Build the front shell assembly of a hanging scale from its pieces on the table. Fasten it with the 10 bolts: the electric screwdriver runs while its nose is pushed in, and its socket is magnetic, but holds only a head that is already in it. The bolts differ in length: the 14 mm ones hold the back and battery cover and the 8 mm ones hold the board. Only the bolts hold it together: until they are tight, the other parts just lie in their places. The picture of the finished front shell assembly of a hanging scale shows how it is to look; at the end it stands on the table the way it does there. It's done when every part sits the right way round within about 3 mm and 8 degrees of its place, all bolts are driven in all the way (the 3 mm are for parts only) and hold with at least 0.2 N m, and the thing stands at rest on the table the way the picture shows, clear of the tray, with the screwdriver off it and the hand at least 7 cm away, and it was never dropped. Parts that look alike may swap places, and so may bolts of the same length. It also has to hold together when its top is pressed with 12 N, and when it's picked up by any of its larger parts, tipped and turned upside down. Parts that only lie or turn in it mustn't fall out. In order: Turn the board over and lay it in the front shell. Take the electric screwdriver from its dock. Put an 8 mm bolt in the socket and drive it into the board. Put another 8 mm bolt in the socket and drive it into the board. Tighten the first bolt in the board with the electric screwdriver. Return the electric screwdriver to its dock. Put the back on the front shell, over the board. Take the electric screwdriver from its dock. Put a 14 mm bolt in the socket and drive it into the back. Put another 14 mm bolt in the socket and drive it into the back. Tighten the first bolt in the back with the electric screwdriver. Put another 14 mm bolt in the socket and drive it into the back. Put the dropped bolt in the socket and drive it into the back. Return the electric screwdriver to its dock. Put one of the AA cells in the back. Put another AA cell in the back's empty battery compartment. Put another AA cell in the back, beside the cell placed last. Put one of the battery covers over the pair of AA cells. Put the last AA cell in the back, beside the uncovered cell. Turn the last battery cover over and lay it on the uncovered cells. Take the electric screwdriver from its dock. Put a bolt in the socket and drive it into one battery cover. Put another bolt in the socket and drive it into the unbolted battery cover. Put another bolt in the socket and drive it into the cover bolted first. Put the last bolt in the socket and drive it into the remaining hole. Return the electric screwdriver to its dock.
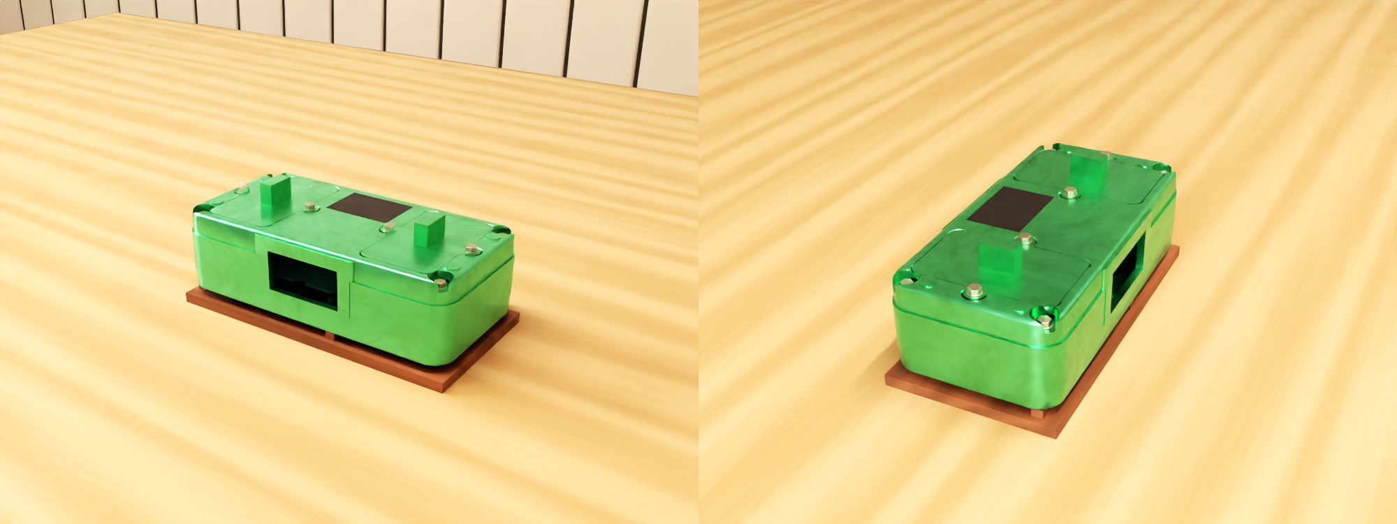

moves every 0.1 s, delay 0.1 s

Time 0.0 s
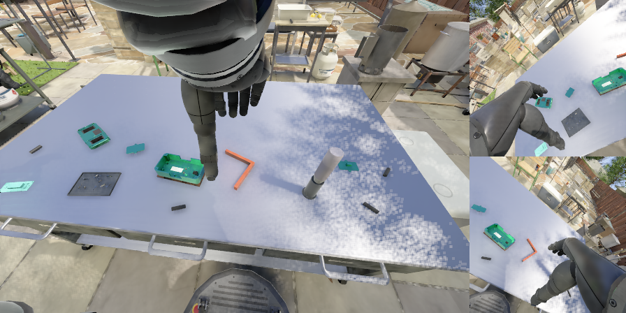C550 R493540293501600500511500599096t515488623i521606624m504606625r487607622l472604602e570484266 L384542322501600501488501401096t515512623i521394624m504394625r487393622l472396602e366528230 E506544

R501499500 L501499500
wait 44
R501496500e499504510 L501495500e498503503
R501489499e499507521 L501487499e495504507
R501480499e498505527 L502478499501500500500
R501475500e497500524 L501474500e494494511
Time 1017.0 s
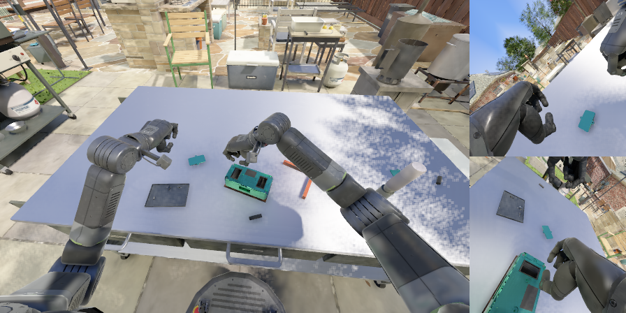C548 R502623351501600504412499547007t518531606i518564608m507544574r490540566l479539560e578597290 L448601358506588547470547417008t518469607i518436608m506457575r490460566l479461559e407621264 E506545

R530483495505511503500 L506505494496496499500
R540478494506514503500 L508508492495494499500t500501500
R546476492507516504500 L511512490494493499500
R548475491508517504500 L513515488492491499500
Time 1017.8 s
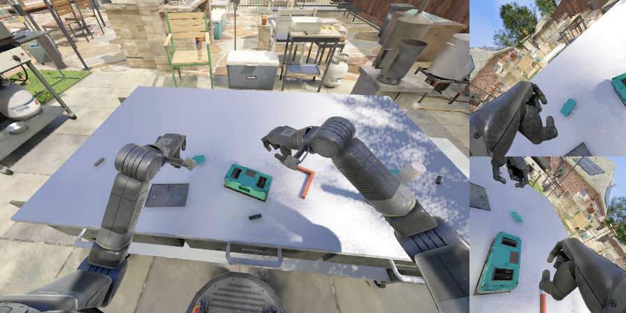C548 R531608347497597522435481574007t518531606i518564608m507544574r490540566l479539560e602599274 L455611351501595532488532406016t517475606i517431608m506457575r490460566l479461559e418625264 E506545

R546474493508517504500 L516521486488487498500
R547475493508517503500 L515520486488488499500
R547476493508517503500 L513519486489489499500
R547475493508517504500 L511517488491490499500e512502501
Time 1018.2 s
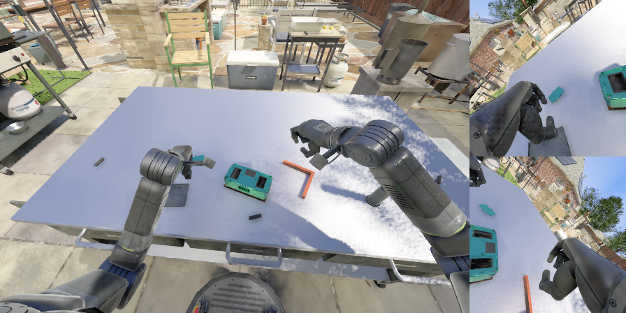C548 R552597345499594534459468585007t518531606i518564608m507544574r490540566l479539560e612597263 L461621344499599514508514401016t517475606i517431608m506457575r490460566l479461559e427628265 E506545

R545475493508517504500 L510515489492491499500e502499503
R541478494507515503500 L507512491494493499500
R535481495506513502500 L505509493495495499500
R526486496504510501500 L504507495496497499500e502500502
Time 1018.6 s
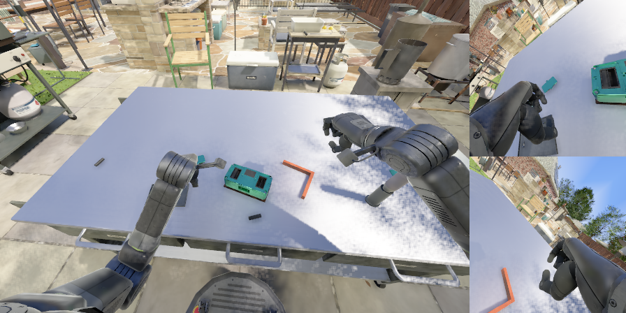C548 R570588343503590544480457588007t518531606i518564608m507544574r490540566l479539560e620593252 L465627340500600505520504402016t517475606i517431608m506457575r490460566l479461559e430629265 E506545

R517490498503506501500 L502504498497498499500
R508496499501503501500 Le496498504
L500500500
R499499500
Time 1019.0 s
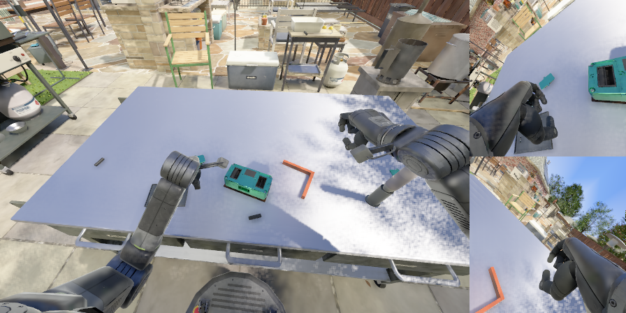C548 R576584342505588547488454588007t518531606i518564608m507544574r490540566l479539560e623591247 L466629339500600501522501402016t517475606i517431608m506457575r490460566l479461559e431629266 E506545

hold
hold
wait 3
B498495500
B493485500
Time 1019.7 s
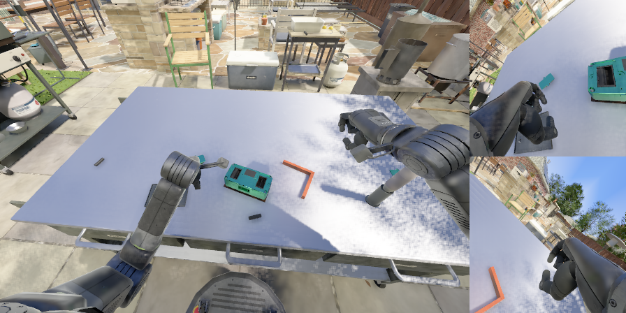C548 R576584342505588547488454588007t518531606i518564608m507544574r490540566l479539560e623591248 L466629338501600501522501402016t517475606i517431608m506457575r490460566l479461559e430628266 E506545

B487472500
L503497497 B481460500
B477450499
B474446499
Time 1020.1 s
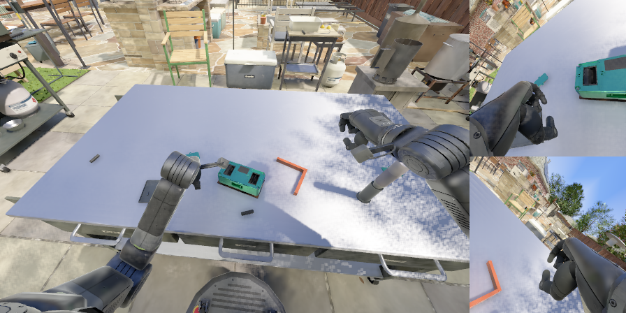C548 R577584342505588546488454588007t518531606i518564608m507544574r490540566l479539560e625591246 L467629338501600501522500402016t517475606i517431608m506457575r490460566l479461559e432628265 E506545

B473442499
B474444500
B476448500
B479455499
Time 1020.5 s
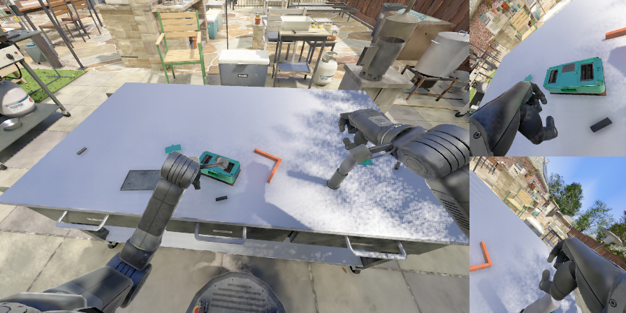C548 R576584343505588547488454588007t518531606i518564608m507544574r490540566l479539560e625591246 L466629339501600501522501402016t517475606i517431608m506457575r490460566l479461559e433628265 E506545

B484465499
L497501501500500500500 B489477500
B495489500
hold
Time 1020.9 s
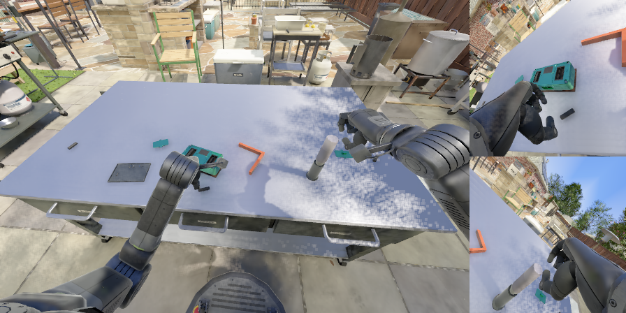C548 R575584343505588547488454588007t518531606i518564608m507544574r490540566l479539560e622592249 L465628339500600501522501402016t517475606i517431608m506457575r490460566l479461559e429628266 E506545

hold
hold
hold
hold
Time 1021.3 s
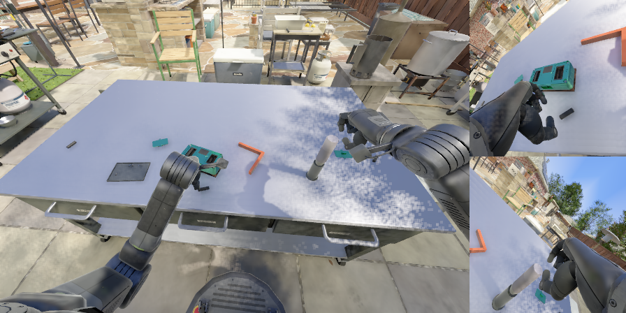C548 R576584342505588547488454588007t518531606i518564608m507544574r490540566l479539560e623591248 L466629338500600501522501402016t517475606i517431608m506457575r490460566l479461559e431628265 E506545

hold
hold
hold
hold
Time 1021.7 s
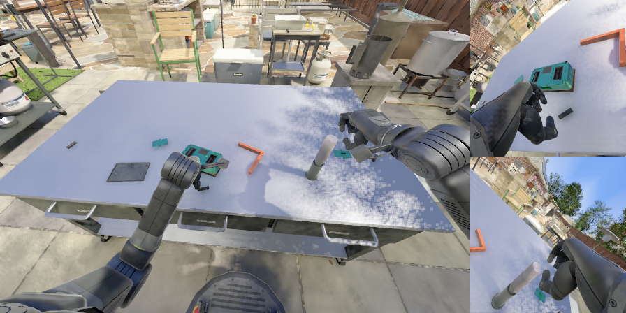C548 R576584343505588547488454588007t518531606i518564608m507544574r490540566l479539560e623591248 L466629338500600501522501402016t517475606i517431608m506457575r490460566l479461559e430628266 E506545

L499499500
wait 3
L499500500
L499503500
L498508500
L497514500500499500500
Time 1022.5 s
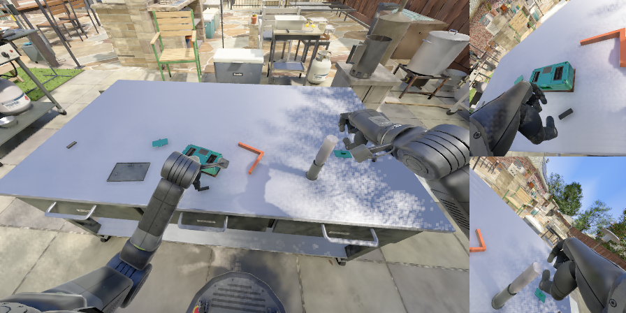C548 R576584342505588547488454588007t518531606i518564608m507544574r490540566l479539560e623591248 L466629339500600501522501402016t517475606i517431608m506457575r490460566l479461559e430628266 E506545

L496519501
L496519501500499499500
L496514501500499499500
L497507500
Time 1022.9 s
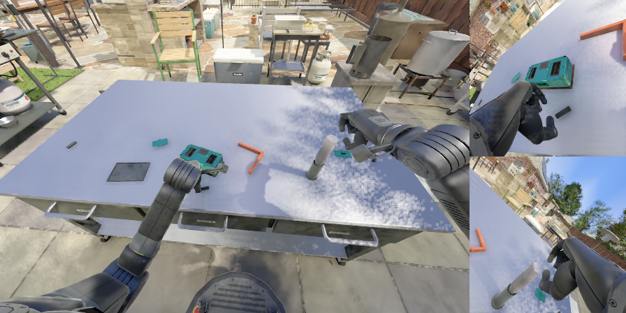C548 R576584342505588547488454588007t518531606i518564608m507544574r490540566l479539560e623591248 L465636339500600501523501403016t517475606i517431608m506457575r490460566l479461559e429630261 E506545

L498502500
hold
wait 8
L500501500
L500506500
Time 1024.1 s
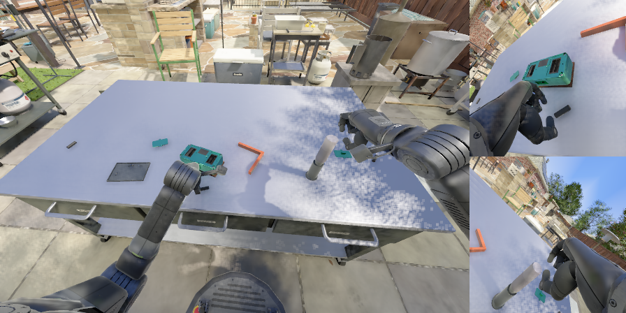C548 R576584342505588547488454588007t518531606i518564608m507544574r490540566l479539560e623591248 L464638339501600501523501403016t517475606i517431608m506457575r490460566l479461559e428630260 E506545

L500512500
L500518500
L501520500
L500518500
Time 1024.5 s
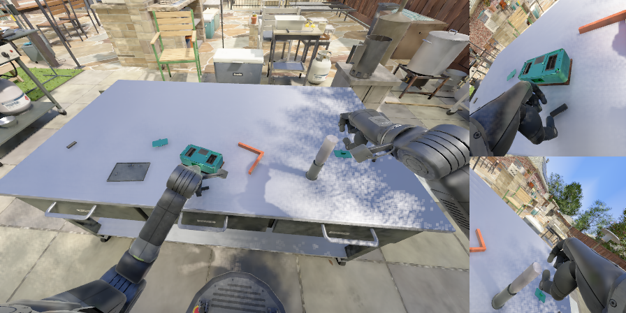C548 R576584342505588547488454588007t518531606i518564608m507544574r490540566l479539560e623591248 L465643339501600501523501403016t517475606i517431608m506457575r490460566l479461559e428631258 E506545

L500513500
L499507500
hold
L499500500
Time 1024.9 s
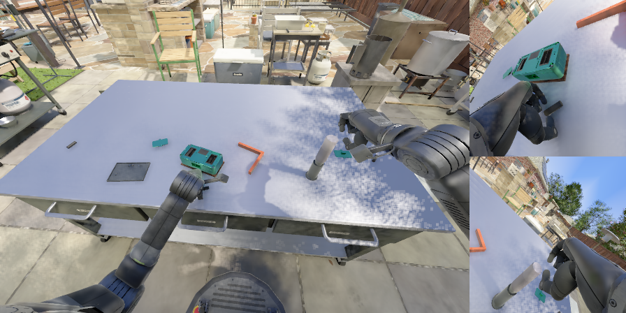C548 R576584343505588547488454588007t518531606i518564608m507544574r490540566l479539560e623591248 L465648339501600501523501403016t517475606i517431608m506457575r490460566l479461559e428631255 E506545

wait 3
Lt500497500i500504500
Lt500495500i500505500
Li500505500
Li501505500
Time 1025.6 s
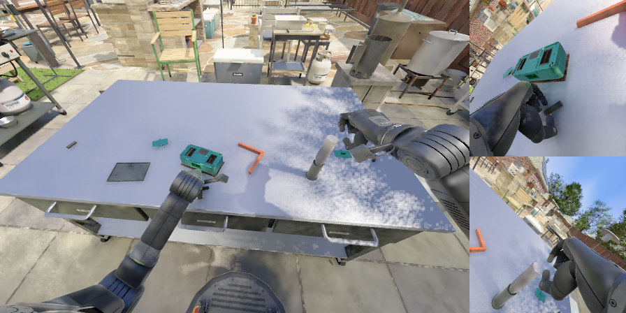C548 R576584343505588547488454588007t518531606i518564608m507544574r490540566l479539560e623591248 L465648339501600501523501403011t517471607i517435608m506457575r490460566l479461559e428631255 E506545

Li501505500
Lt501498500i501505500
Lt500497500i500505500
Lt500497500i500505500
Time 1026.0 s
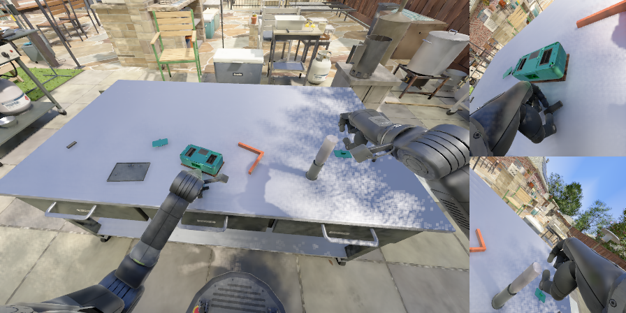C548 R576584343505588547488454588007t518531606i518564608m507544574r490540566l479539560e623591248 L465648339501600501523501403005t518469607i519441608m506457574r490460566l479461559e428631255 E506545

Lt500496500i501505500
Lt500501499i500501499
Lt501498498i501504497m500500499r500500499
Lt501494496i501507495m500500497r500500497l500500497
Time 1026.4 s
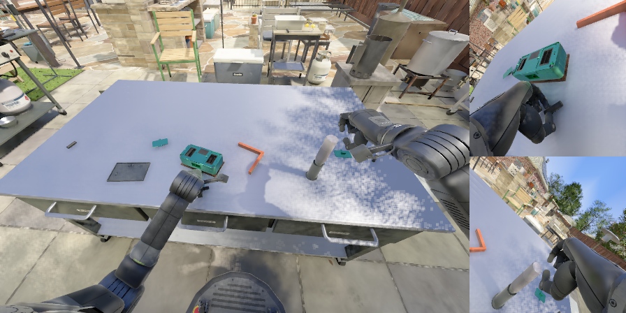C548 R576584343505588547488454588007t518531606i518564608m507544574r490540566l479539560e623591248 L465648339501600501523501403002t517467607i519444608m506457574r490460566l479461559e428631255 E506545

Lt501491496i502508495
Lm500500497r500500497l501500497
Lt500490495i501510495m500500497r500500497l501499498
Lm500500497l501499498
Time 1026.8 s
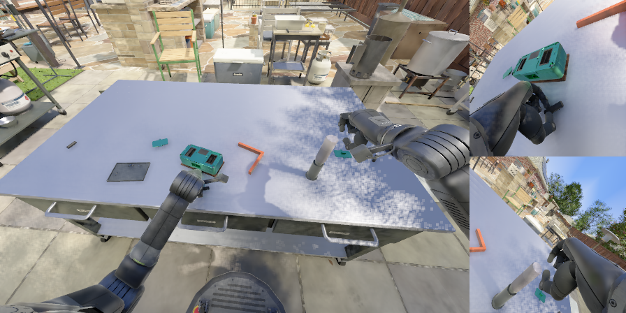C548 R576584343505588547488454588007t518531606i518564608m507544574r490540566l479539560e623591248 L465648339501600501523501403001t518466606i520444608m506457571r490460562l479461556e428631255 E506545

Li502510495m500500497r500500497l500500498
Lm500500497l500500498
Lm500500497r500499497l500500498
Lm500500497l500499498
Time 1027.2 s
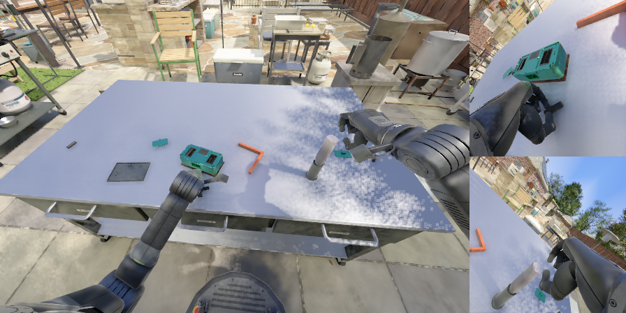C548 R576584343505588547488454588007t518531606i518564608m507544574r490540566l479539560e623591248 L465648339501600501523501403001t518466607i520444609m506457567r491460559l479460553e428631255 E506545

Lm500500497
Lm500499498r499499499l500499499
Lt501491495r499499499l500499499
L499497500m500499499
L499492500m500499499r500499499
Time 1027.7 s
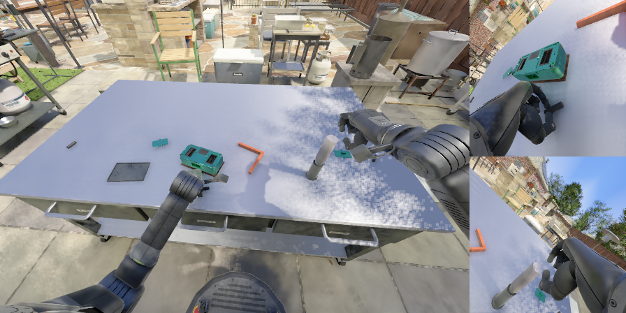C548 R576584343505588547488454588007t518531606i518564608m507544574r490540566l479539560e623591248 L465648339501600501523501403001t518466607i520444609m506456563r490459557l479459552e428631255 E506545

L499483500
L499474500r500499499
L500466501500503501500
L501460504501508501500e497491526
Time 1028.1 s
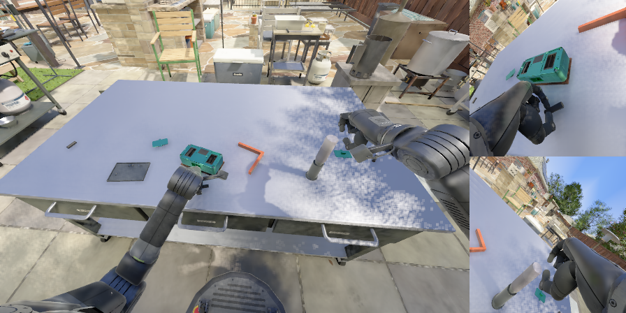C548 R576584342505588547488454588007t518531606i518564608m507544574r490540566l479539560e623591248 L465642339501600501523501403001t518466607i520445608m506455563r490458556l478458551e429631258 E506545

L502456508501515502500
L503453512500522502500
L504456514500527502500
L504466514501528502500
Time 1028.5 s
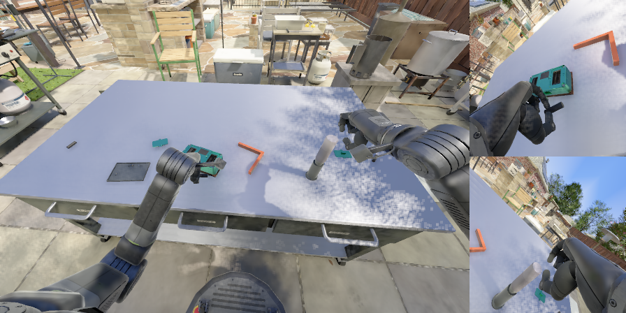C548 R576584343505588547488454588007t518531606i518564608m507544574r490540566l479539560e623591248 L466625342498600502505502400001t518466607i520445608m506455563r490457556l478458551e427626270 E506545

L505477513501529503500
L505489513501528503500
L505496513501528502500
L504499513501527502500t502491495
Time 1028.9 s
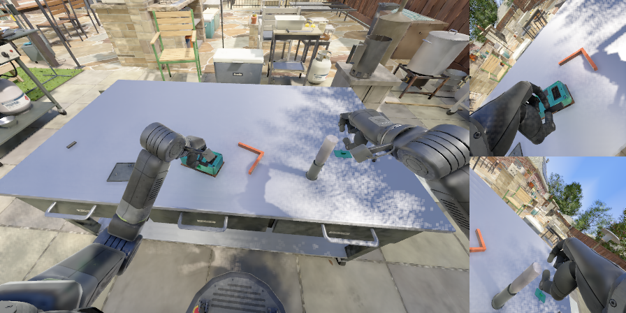C548 R576584342505588547488454588007t518531606i518564608m507544574r490540566l479539560e623591248 L469615347495600504465502406001t518466607i520445608m506455563r490457556l478458551e423619280 E506545

L503499513501528502500
L503500514501528502500
L504500514501528501500
L505499513502528501500
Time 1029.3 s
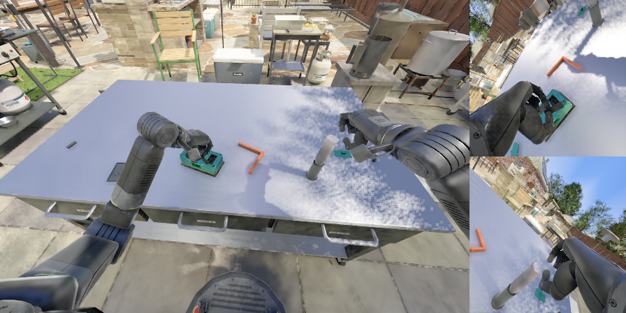C548 R576584342505588547488454588007t518531606i518564608m507544574r490540566l479539560e623591248 L471615353494600507432501427001t518466607i520445608m506455563r490457556l478458551e418615285 E506545

L504499512503528501500
L504499512503528500500
L504499513503527500500
L504498513503528500500
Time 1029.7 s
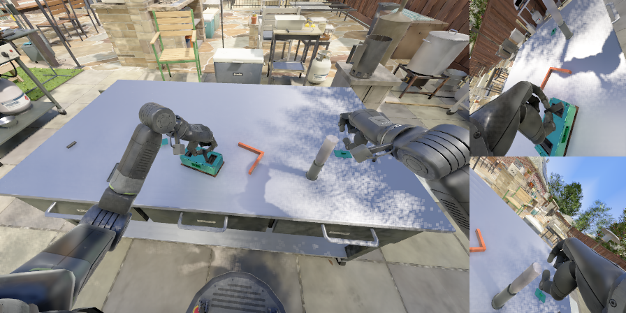C548 R576584342505588547488454588007t518531606i518564608m507544574r490540566l479539560e623591247 L473615358496599512409501458001t518466607i520445608m506455563r490457556l478458551e417609290 E506545

L504500513504528500500
L504505512503528500500
L503512512503528500500
L503519513503527500500
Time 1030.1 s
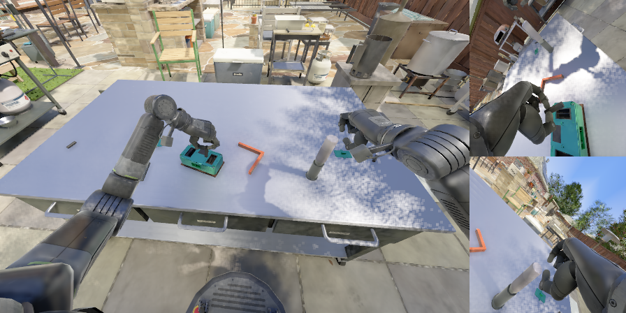C548 R576584342505588547488454588007t518531606i518564608m507544574r490540566l479539560e623591247 L475616363501599516400502496001t518466607i520445608m506455563r490457556l478458551e419603297 E506545

L503522512503525500500
L503520510503521500500
L502515508503516500500
L501510506502511500500
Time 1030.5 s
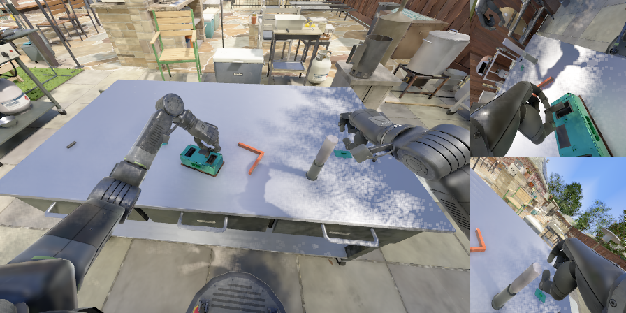C548 R576584342505588547488454588007t518531606i518564608m507544574r490540566l479539560e623591247 L476625368507598518405501531001t518466607i520445608m506455563r490457556l478458551e424598302 E506545

L500505503501506500500
hold
L499500499500501500500
hold
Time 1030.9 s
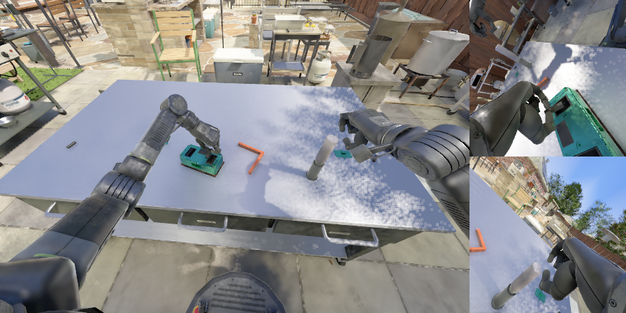C548 R576584342505588547488454588007t518531606i518564608m507544574r490540566l479539560e623591247 L476628370509598519409501541001t518466607i520445608m506455563r490457556l478458551e426596304 E506545

hold
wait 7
Lt502490495
hold
hold
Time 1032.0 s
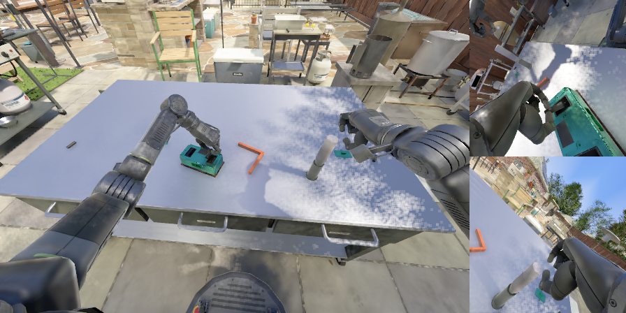C548 R576584342505588547488454588007t518531606i518564608m507544574r490540566l479539560e623591247 L477628370509598519409501541001t518466607i520445608m506455563r490457556l478458551e427596304 E506545

hold
hold
hold
hold
L500501499499499501500
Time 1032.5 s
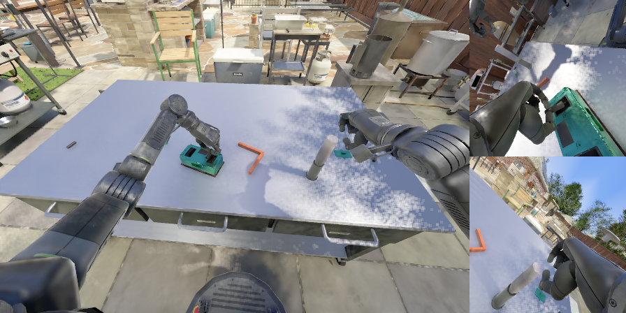C548 R576584342505588547488454588007t518531606i518564608m507544574r490540566l479539560e623591247 L476628370509598519409501541001t519466607i520445608m506455563r490457556l478458551e427596304 E506545

L500504499497497501500
L501507500496496501500
L501509500495495501500t502490494
L501510500
